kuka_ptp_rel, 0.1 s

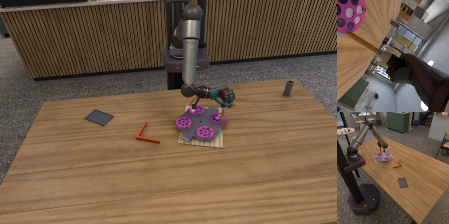R joints -4 51 -9 99 -82 -82 -55, 585 192 188, 75 64 -17, -65 76 -4, 0, tips 36 62 104, 19 35 72, 6 34 71, -9 31 66, -22 31 62. Torso joints 671. Base. Camera 1455 -187 877, -78 5 -62, 10 99 -4

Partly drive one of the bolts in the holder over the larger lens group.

; hold
